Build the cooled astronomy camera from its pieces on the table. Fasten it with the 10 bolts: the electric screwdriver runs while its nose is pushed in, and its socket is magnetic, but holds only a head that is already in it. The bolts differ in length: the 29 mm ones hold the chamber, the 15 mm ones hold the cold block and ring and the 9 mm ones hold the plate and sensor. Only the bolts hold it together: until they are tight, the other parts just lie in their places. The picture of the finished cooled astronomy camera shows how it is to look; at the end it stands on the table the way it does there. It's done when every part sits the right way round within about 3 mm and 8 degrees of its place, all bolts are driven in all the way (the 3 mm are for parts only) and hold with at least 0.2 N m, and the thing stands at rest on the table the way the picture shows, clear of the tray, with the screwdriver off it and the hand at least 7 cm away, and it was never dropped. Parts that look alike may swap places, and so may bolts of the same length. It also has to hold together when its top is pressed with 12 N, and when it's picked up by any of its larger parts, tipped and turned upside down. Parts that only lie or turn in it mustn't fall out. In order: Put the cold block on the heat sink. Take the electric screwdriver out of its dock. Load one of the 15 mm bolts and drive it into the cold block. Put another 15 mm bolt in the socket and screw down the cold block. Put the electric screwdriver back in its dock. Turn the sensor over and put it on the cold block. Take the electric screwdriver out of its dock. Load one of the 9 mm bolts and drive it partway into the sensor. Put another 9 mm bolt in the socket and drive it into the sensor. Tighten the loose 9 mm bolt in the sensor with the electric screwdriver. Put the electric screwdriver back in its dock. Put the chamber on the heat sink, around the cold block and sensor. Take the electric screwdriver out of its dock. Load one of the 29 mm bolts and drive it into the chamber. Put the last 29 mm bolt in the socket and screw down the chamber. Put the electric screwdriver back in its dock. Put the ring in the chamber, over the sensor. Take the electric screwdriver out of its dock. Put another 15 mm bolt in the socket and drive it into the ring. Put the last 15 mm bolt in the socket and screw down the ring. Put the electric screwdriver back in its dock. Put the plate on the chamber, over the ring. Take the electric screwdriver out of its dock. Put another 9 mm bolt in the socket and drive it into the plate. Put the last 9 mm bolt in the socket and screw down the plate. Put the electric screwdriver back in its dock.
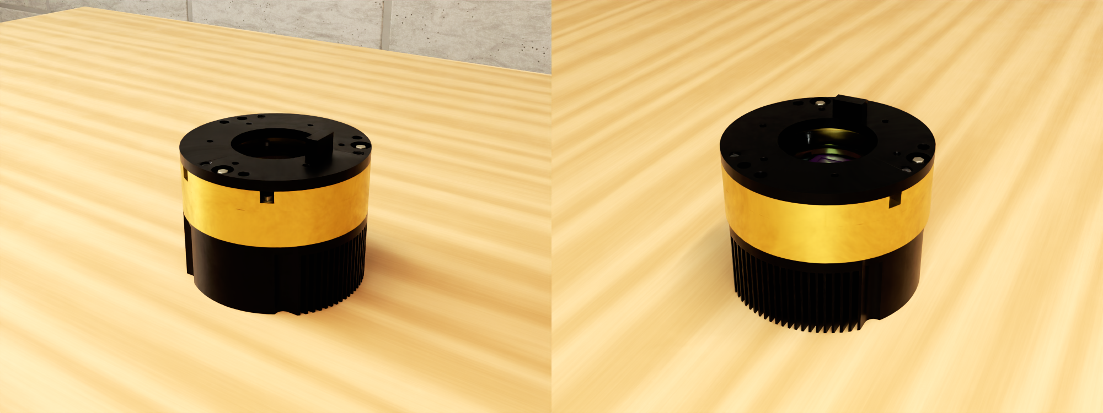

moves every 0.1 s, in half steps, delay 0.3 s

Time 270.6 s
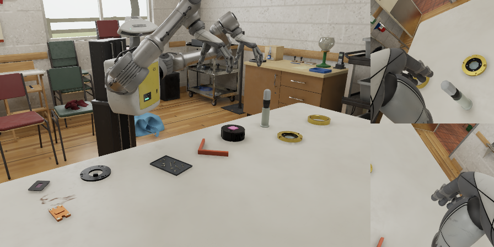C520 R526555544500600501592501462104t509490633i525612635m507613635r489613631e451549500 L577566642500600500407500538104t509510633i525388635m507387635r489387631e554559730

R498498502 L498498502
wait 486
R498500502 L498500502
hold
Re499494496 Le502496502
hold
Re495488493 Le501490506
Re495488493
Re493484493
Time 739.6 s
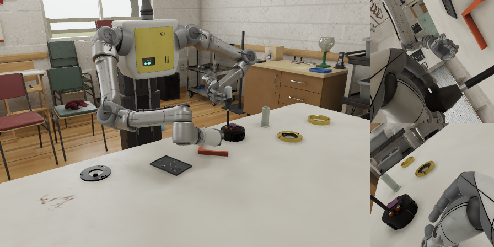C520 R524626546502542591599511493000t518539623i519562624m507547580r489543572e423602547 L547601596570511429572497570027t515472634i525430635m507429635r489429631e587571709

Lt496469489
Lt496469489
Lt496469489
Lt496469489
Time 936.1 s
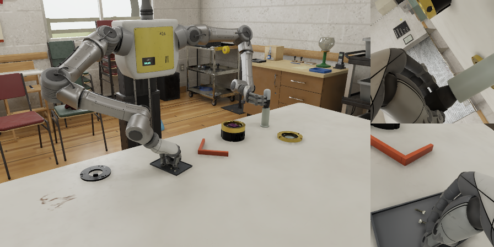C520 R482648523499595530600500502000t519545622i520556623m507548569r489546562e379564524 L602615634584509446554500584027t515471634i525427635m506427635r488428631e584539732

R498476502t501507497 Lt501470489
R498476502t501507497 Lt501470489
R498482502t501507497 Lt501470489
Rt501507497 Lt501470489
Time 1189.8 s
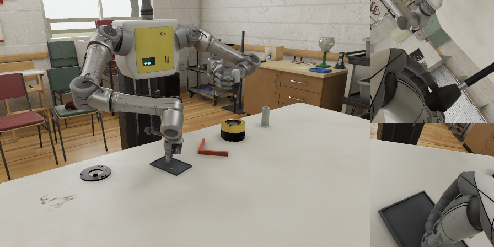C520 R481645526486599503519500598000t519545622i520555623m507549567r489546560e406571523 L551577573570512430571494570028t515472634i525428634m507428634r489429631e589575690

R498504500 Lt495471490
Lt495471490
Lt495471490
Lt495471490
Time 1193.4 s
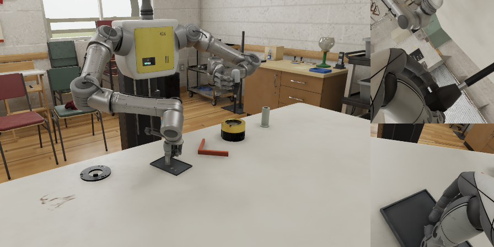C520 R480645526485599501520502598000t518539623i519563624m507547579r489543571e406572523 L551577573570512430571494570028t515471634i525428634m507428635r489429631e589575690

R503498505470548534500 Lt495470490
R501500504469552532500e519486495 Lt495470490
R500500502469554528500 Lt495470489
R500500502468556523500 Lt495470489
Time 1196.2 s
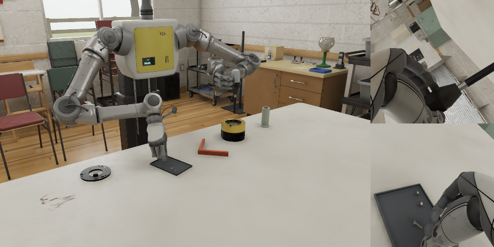C520 R476642527526597500490503401000t518540623i519562624m507547580r489543571e377597546 L551577573570512430571494570027t515471634i525427634m507428635r489429631e589575690

Lt495471490
Lt495471490i498514496
Lt495471489
Lt495471490
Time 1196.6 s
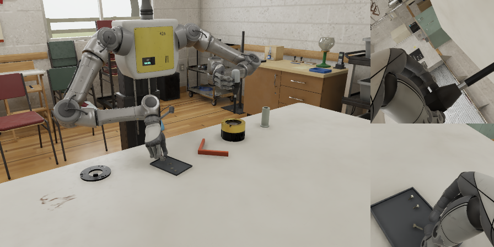C520 R476643527533594495482501402000t518540623i519562624m507547580r489543571e376600549 L551577573570512430571494570027t515471634i525427634m507428635r489429631e589575690

Lt495471490
Lt494471490
Lt494471490
Lt494471490
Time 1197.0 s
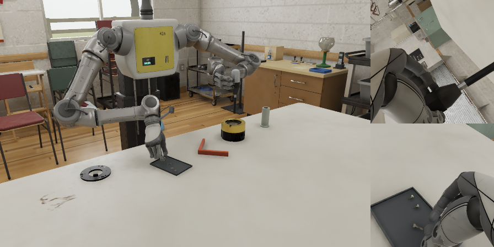C520 R476643527533594495482501402000t518540623i519562624m507547580r489543571e376600549 L551577573570512430571494570027t515471634i525427635m507427635r489428631e589575690

Lt494471490
Lt494471490
Lt494471490
Lt494471490
Lt494471490
Lt494471490
Lt494471490
Lt494471490
Lt494471490
Lt494471490
Rt500499500i500501500 Lt494471490
R502502502 Lt494471490
R508506501498498500500 Lt494471490
R512510500498496500500 Lt494471489
R512514500498496498500 Lt494471489
R510514500500496498500 Lt494471490
R504514501 Lt494471490
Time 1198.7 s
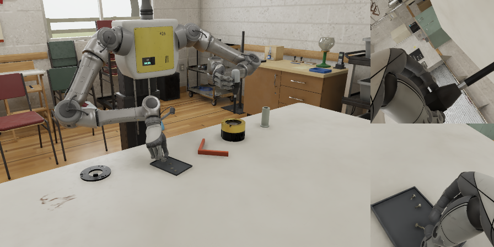C520 R478644527533594495483500401000t518539623i519563624m507547580r489543571e377600549 L551577573570512430571494570027t515471634i525427635m507427635r489428631e589575690

R502510500 Lt494471490
R500506502 Lt494471490
R500502502 Lt494471490
Lt494471490
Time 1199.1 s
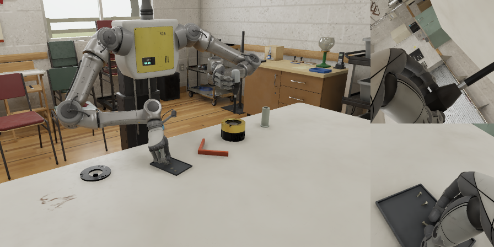C520 R479647526534594496485501401000t518539623i519563624m507547580r489543571e378601550 L551577573570512430571494570027t515471634i525427635m507427635r489428631e589575690

Lt494471490
R498498500 Lt494471490
Lt494471490
Lt494471490
Lt494471490
Lt494471490
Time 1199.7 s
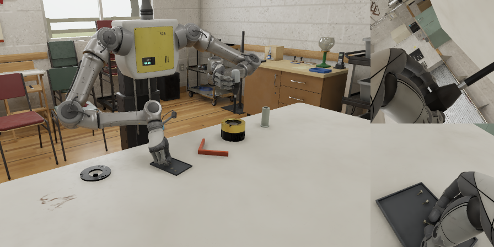C520 R479648526534594495485501401000t518539623i519563624m507547580r489543571e378602550 L551577573570512430571494570027t515471634i525427635m507427635r489428631e589575690

R500500502 Lt494471490
R500502502 Lt494471490
Rt500503500i500497500 Lt494471490
R498502502t501505500i500495500 Lt494471490i499515496
Lt494471489
Rt501505500i501496500 Lt494471489
R498500502t500501500i500499500 Lt494471489
Rt500503499i500497499m500500499 Lt494471490
Rt501506497i501494497m500500496r500500497 Lt494471490m500508497
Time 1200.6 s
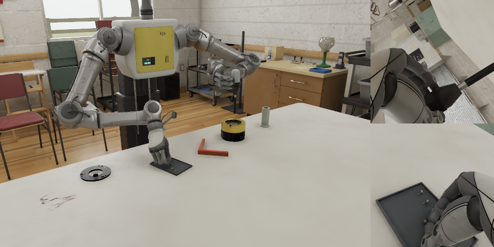C520 R480648526534594495485501401000t518543622i519559623m507547580r489543571e378602550 L551577573570512430571494570027t515471634i526427635m507427635r489428631e589575690

Rt501508497i502492497 Lt494471490
Rt500507497i501494497m500500497r500500497 Lt494471490
Rt501507497m500500497r500500497 Lt494471490
Rt501507497m500500497r500500497 Lt494471490
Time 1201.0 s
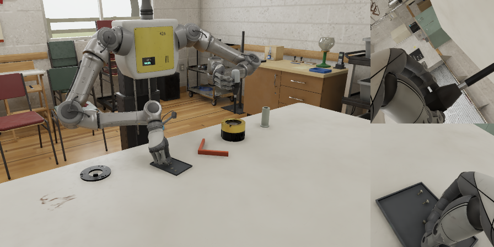C520 R479648526534594495485501401000t519545622i520557623m507547577r489543569e378602550 L551577573570512430571494570027t515471634i526427635m507427635r489428631e589575690

Rt501507497m500500497r500500497 Lt494471490
Rt501507497m500500497r500501497 Lt494471490
Rt501507497m500500497r500501497e513596625 Lt494471490
Rt501507497m500500497r500501497 Lt494471490
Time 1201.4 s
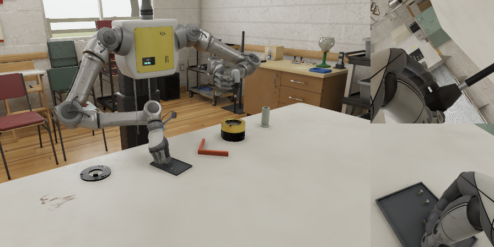C520 R479648526534594495485501401000t519545622i520556623m507547574r489543566e378602550 L551577573570512430571494570027t515471634i526427635m507427635r489428631e589575690

R490504502t501507497m500500497r500501498 Lt494471490
Rt501507497m500501498 Lt494471490
R500500498t501507497m500501498r500501499 Lt494471490
R500494500t501507497r499501499 Lt494471490
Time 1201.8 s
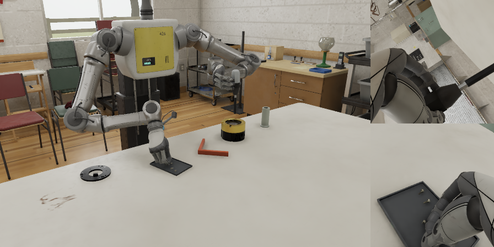C520 R479648527534594496485501401000t519545622i520557623m507547570r489545562e379614566 L551577573570512430571494570027t515471634i526427635m507427635r489428631e589575690

R498488500t501507497 Lt494471490
R498478500t501507497 Lt494471490
R498476502t501507497 Lt494471490
R500478502t501507497 Lt494471490
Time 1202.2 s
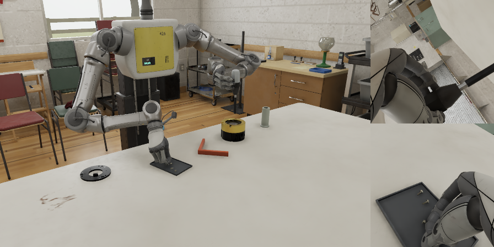C520 R480648526534594496485501401000t519545622i520557623m507548568r489546561e379614566 L551577573570512430571494570027t515471634i526427635m507427635r489428631e589575690

R498486502t501507497 Lt494471490
Rt501507497 Lt494471490
Rt501507497 Lt494471490
Rt501507497 Lt494471490
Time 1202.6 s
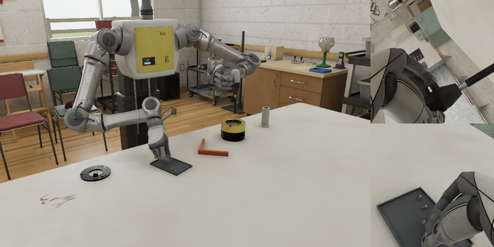C520 R480643526534594495485501401000t519545622i520557623m507548568r488546560e380613565 L551577573570512430571494570027t515471634i526427635m507427635r489428631e589575690

Rt501507497 Lt494471490
R500498500t501507497 Lt494471490
Rt501507497 Lt494471490
Lt494471490
R498498502 Lt494471490
Lt494471490
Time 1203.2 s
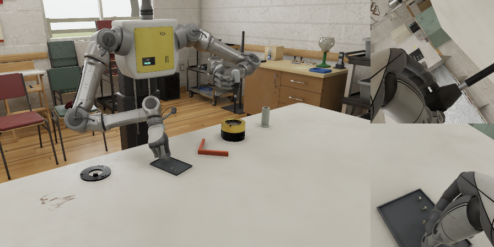C520 R480643526534594496485501401000t519545622i520557623m507548568r488546560e380613565 L551577573570512430571494570027t515471634i526427635m507427635r489428631e589575690

Lt494471490
Lt495471490
Lt495471490
Lt495471490
R498496502 L496498499498498500500t495471490
R498490502 L489498494497496504500t495471490
R498484500500498498500 L480500487495492509500t495471490
R501480496503492496500i501495498e490486484 L469502477490488515500t495471490
R503476494505486493500 L460506470487486518500t495471490
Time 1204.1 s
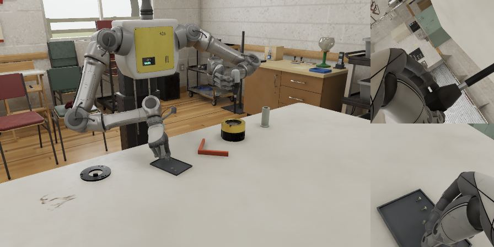C520 R479642526534594495485501401000t519545622i520557623m507548568r488546560e380613565 L551577572571512430570495571027t515471634i526427635m507427635r489428631e588577689

R504472490508480489500 L453508464484484522500t495471490e440584428
R506470487510476485500t501508497 L447508461482482526500t495471490
R507468483511472483500t501508497 L445508461480482525500t495471490
R507468483511470481500e458454469 L445510461478484525500t495471490e416570440
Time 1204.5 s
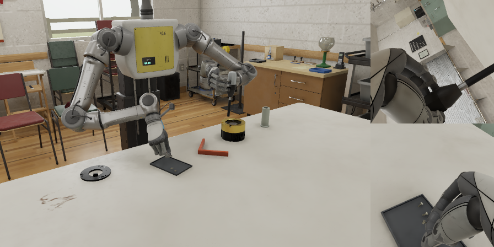C520 R481638525539592502494505400000t519545622i520556623m507548568r488546560e376610561 L544579566576516437562511577027t515471634i526427635m507427635r489428631e579592677

R506470485511470481500 L447510463478486525500t495471490
R506470485513470482500t501507496i501494497 L449510466476486525500t495471490
R507472483513470482500t501507496 L449508466474488524500t495471490e422544458
R509472483511470481500t501507496 L447510463474490522500t495471490
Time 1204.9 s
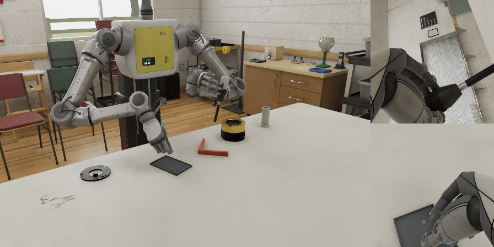C520 R483632522547586519516512402000t519545622i520557623m507548568r488546560e368601555 L533582558580522444548534581027t515471634i526427635m507428635r489428631e561608664

R509472483511470481500 L449512464474492522500t495471490
R509470483513470482500 L453512466472494522500t495471490
R509472483513470482500 L458508471475496520500t495471490e450512472
R510472485511468481500 L464506474477498517500t495471490
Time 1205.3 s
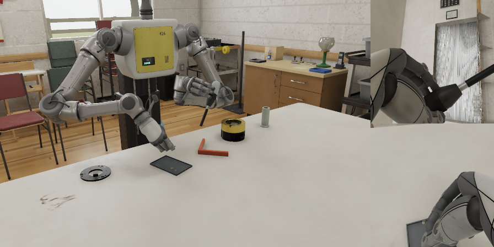C520 R485627520551579535536517408000t519545622i520556623m507548568r488546560e364594550 L523584550580525446535553577027t515471634i526427635m507428635r489428631e548615657

R511472483511470481500 L474504482482498511500t495471490
R511472481513470482500 L485502490491500509500t495471490
R511472481513470484500 L494500499495500503500t495471490
R511472481511472483500 Lt495471490
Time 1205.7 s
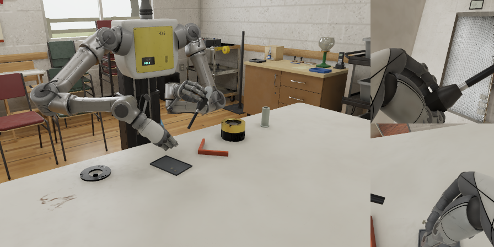C520 R487620517551566555561518423000t519545622i520556623m507548568r488546560e362578539 L514587543579526444523572566027t515471634i526428635m507428635r489428631e534619650

R511472481511472483500 Lt496471490
R512472486511470483500 L502496502t496471490
R512474490511472483500 Lt496471490
R509478491508478487500 Lt496471490
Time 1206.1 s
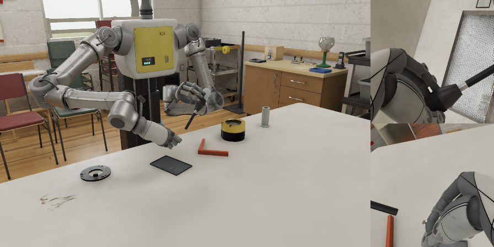C520 R489615513545555571577515439000t519545622i520556623m507548568r488546560e368572532 L513587543578526444522573564027t515471634i526428635m507428635r489428631e533619650

R507484495505484491500 Lt496471490
R504488499505490495500 Lt496471490
Lt496471490
R500498502500498500500 Lt496471490
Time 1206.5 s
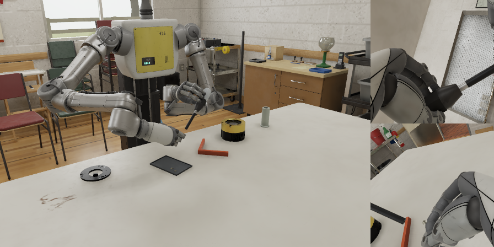C520 R491610511538547580587511452000t519545622i520556623m507548568r488546560e375575531 L513587542578526444522573565027t515471634i526428635m507428635r489428631e533619650

Ri501495498 Lt496471490i497515495
R502498502 Lt496471490
Lt496471490
Lt496470490r501504499
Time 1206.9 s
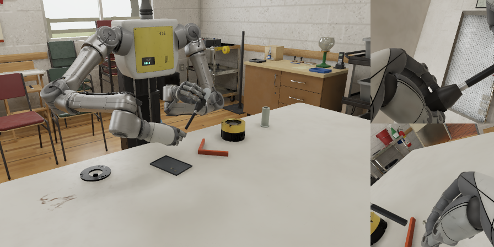C520 R491609511536545582589510455000t519545622i520556623m507548568r488546560e378577530 L513587543578526444522573565027t515471634i526428635m507428635r489428631e533619650

Lt496470490
Lt496470490
Lt496470490r500504499
Lt496470490
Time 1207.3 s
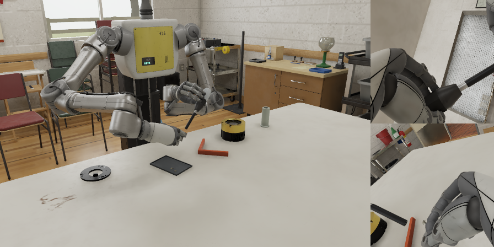C520 R491609511536545582589510455000t519545622i520556623m507548568r488546560e378577530 L513587543578526444522573565027t515472634i525428635m507428635r489429631e533619650

Lt496470490
Lt496470490m499507498
Lt496470490
Lt496470490
Lt496470490
Lt496470489
Lt496470489
Lt496470489
Lt496470490
Lt496470490
Lt496470490
L496494501500502498500t496470489
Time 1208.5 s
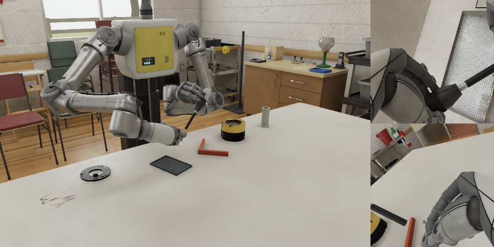C520 R491610511536545582589510455000t519545622i520556623m507548568r488546560e378577530 L513587543578526444522573565027t515472634i525428635m506428635r489429631e533619650

L490490496501502494500t496470489
L485484492500504486500t496470489
L478478486500506476500t496470490i499514496
L474472482500508472500t496470490
L471470479501510470500t496470490
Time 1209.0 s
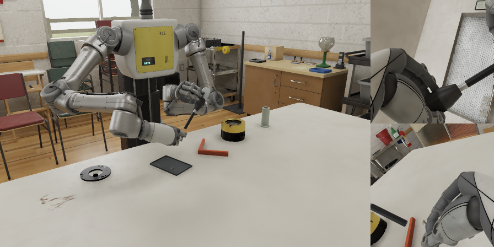C520 R491609511536545582589510455000t519545622i520556623m507548568r488546560e378577530 L512586542579524443525572565027t515472634i525428635m506428635r489429631e533619649

L471474479500510474500t496470489e522476463
Re503494496 L477482480501506480500t496470489
L482492485500504486500t496470489
L487500490t496470489
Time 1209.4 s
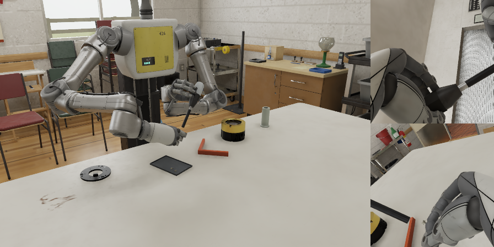C520 R491610511536545582589510455000t519545622i520556623m507548568r488546560e378577530 L505580536578506438545564563027t515472634i525428635m506428635r489429631e538614641

L495504495500502498500t496470489
L498502500t496470489
R499496504 Lt496470489m500507497
L502500502t496470489
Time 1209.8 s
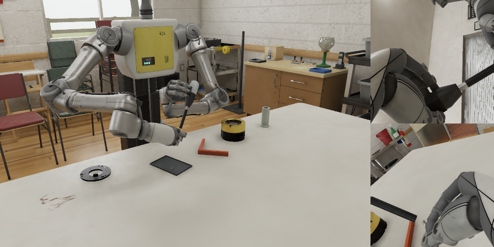C520 R491610511536545582589510455000t519545622i520556623m507548568r488546560e378576530 L502579533577501436550560562027t515471634i525428635m506428635r489429631e538613638

Lt496470489
Lt496470490
Lt496470490
L499496504t496470490
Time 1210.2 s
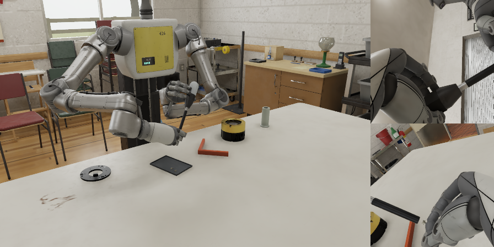C520 R491609511536545582589510455000t519545622i520556623m507548568r488546560e377575530 L502580533577501436551560562027t515471634i525428635m507428635r489428631e538613638

Lt496470490
Lt496470490
Lt496470490
Lt496470490
Lt496470490
Lt496470490
Lt496470490
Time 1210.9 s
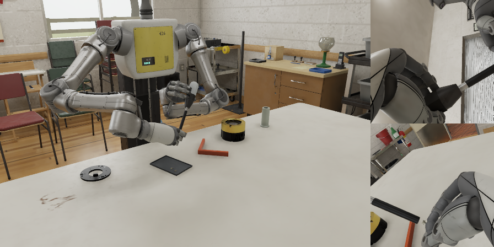C520 R491609511536545582589510455000t519545622i520556623m507548568r488546560e377575530 L502580533577501436551560562027t515472634i525428635m507428635r489428631e538613638

L500498502t496470490
L500498500t496470490
L498500500t497470490
L498500500t497470490
L498500500t497470490
L500500502t497470490
L500500502t497470490r499504499
Lt497470489
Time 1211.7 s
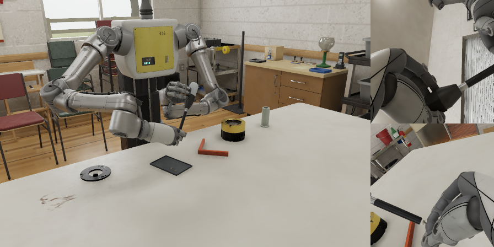C520 R491609511536545582589510455000t519545622i520556623m507548568r488546560e377575530 L502581532577501436551560562027t515472634i525428635m507428635r489428631e537613638

L500498502t497470489
Rt502508497 Lt497470489r500504499
L500498502t497470490
Lt497470490m500507498
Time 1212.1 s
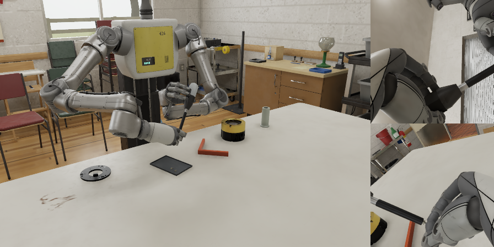C520 R491609511536545582589510455000t519545622i520556623m507548568r488546560e377575530 L501581532577501436551560562027t515472634i525428635m507428635r488429631e537613638

Rt502507496 Lt497470490
Rt502507496 Lt497470489
Rt502507496 Lt497470489
Rt502507496 Lt497470489
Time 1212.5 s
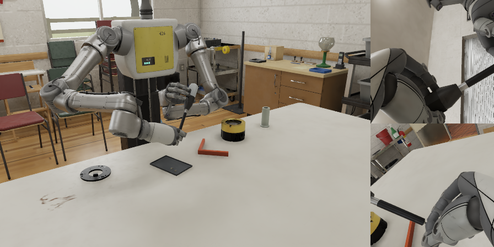C520 R491609511536545582589510455000t519546622i520557623m507548568r488546560e377575530 L501581532577501436551560562027t515472634i525428635m507428635r489429631e537613638

Rt502507496 Lt497470490
Rt502507496 Lt497470490
Rt502507496 Lt497470489
Rt502507497 Lt497470489
Rt502508497 Lt497470489
Rt502508497 Lt497470490
Rt502507496 Lt497470490
Rt502507496 Lt497470489
Rt502506497i500496498 Lt497470489
Rt502506497i500497498 Lt497470489
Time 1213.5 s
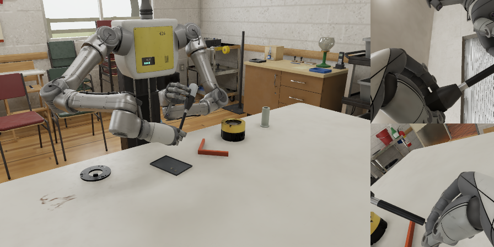C520 R491609511536545582589510455000t519546622i520556623m507548568r488546560e377575530 L501581532577501436551560562027t515471634i525428635m507428635r489428631e537613638

Rt502505498i500498499 Lt497470489
Rt502504498m500500501r500500501 Lt497470489
Rt502503498i500499499m500500502 Lt497470489
Rt502503498m500500503r501499502 Lt497470489
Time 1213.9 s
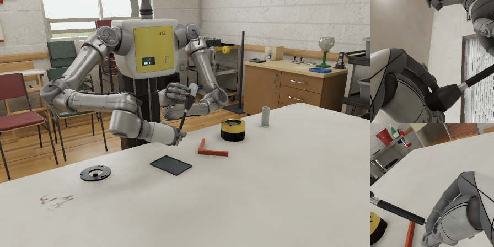C520 R491609511536545582589510455000t519546622i520557623m507548568r488546560e377575530 L501581532577501436551560562027t515471634i525428635m507428635r489428631e537613638

Rt501503499i500499500r501499502 Lt497470489
Rt501502499m500499502r500499502 Lt497470489
Rt501502499m499499502r500500502 Lt497470489
Rt501502499 Lt497470489
Rt501502499m500500502r500500501 L501496504t497470489
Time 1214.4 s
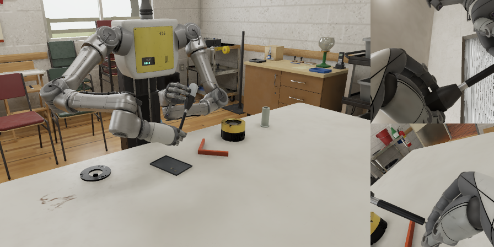C520 R491609511536545582589510455000t519546622i519557623m507548570r489545563e377575530 L501581532577501436551560562027t515471634i525428635m507428635r489428631e537613638

Rt501502499 L503494507t497470489
Rt501502499 L503490509t497470489
Rt501502499r500500501 L503488509t497470489
Rt501503498i500498499 L503490509t497470489
Rt501503499 L503492507t497470489
